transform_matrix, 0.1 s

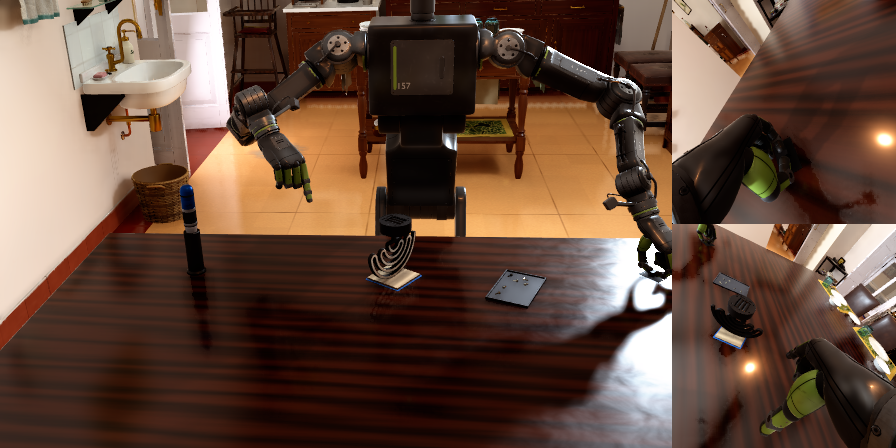R 475 -288 217, -5 5 -100, 70 71 0, 71, tips 15 -13 123, 15 103 124, 6 44 74, -10 41 66, -21 39 59. L 449 539 -1, 4 -5 -100, -77 -64 0, 0, tips 18 -36 106, 18 -58 107, 7 -44 67, -10 -41 60, -22 -40 54. Base. Camera 2046 0 828, -91 -11 -40, -11 99 -4
right matrix: -0.712 0.700 -0.048 0.475 0.698 0.714 0.048 -0.288 0.067 0.001 -0.998 0.217; gripper: 0.071; thumb: 0.015 -0.013 0.123; index: 0.015 0.103 0.124; middle: 0.006 0.044 0.074; ring: -0.010 0.041 0.066; little: -0.021 0.039 0.059
left matrix: 0.634 -0.772 0.043 0.449 -0.770 -0.636 -0.053 0.539 0.068 0.001 -0.998 -0.001; gripper: 0.000; thumb: 0.018 -0.036 0.106; index: 0.018 -0.058 0.107; middle: 0.007 -0.044 0.067; ring: -0.010 -0.041 0.060; little: -0.022 -0.040 0.054
base: 0.000 0.000 0.000

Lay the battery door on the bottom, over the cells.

right matrix: -0.712 0.700 -0.048 0.475 0.698 0.714 0.049 -0.288 0.068 0.001 -0.998 0.217; thumb: 0.015 -0.012 0.123; index: 0.015 0.106 0.124; ring: -0.010 0.040 0.065
left matrix: 0.634 -0.772 0.043 0.449 -0.770 -0.636 -0.053 0.538 0.068 0.001 -0.998 0.000; thumb: 0.018 -0.037 0.105; little: -0.021 -0.040 0.054
